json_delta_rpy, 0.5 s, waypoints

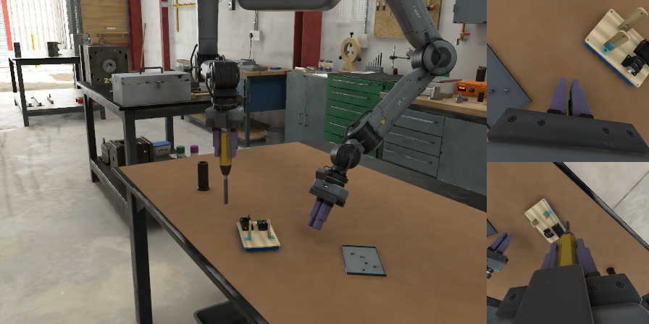R 313 -75 255, 0 1 -100, 13 -99 -1, 32. L 253 170 57, 41 -28 -87, -52 -86 3, 10. Base. Camera 1417 395 594, -89 -34 -29, -36 93 1

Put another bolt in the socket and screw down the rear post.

{"right": {"position": {"x": 0.4, "y": -0.1, "z": 0.6}, "rotation": {"roll": -0.1, "pitch": 0.0, "yaw": 0.0}, "grip": 0.00}, "left": {"position": {"x": 23.1, "y": 106.8, "z": -10.9}, "rotation": {"roll": 17.4, "pitch": 24.5, "yaw": 6.1}}, "base": {"forward": -0.1, "left": 0.0, "turn_left": 0.0}}
